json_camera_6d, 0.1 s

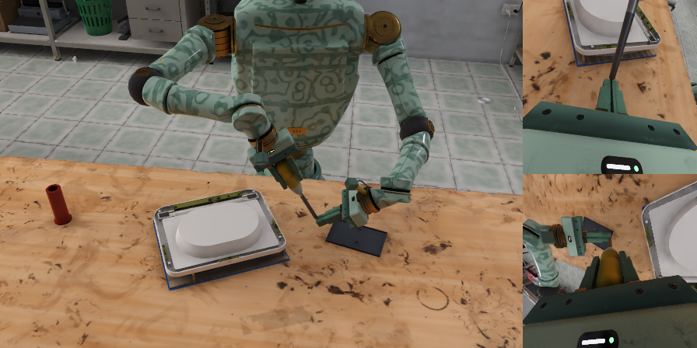R 73 13 1205, 50 73 47, -86 48 17, 33. L 157 121 1276, -81 40 42, 12 -60 79, 2. Base. Camera 937, 0 -80 -60
{"right": {"position": [0.073, 0.013, 1.205], "rotation": [0.106, 0.492, -0.864, -0.861, 0.480, 0.167], "gripper": 0.033}, "left": {"position": [0.157, 0.121, 1.276], "rotation": [-0.570, -0.694, -0.440, 0.119, -0.600, 0.791], "gripper": 0.002}, "base": [0.000, 0.000, 0.000]}

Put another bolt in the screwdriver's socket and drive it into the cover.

{"right": {"position": [0.075, 0.015, 1.207], "rotation": [0.105, 0.490, -0.865, -0.862, 0.479, 0.167], "gripper": 0.000}, "left": {"position": [0.155, 0.119, 1.274], "rotation": [-0.561, -0.699, -0.443, 0.120, -0.598, 0.792], "gripper": 0.000}, "base": [0.000, 0.000, 0.000]}
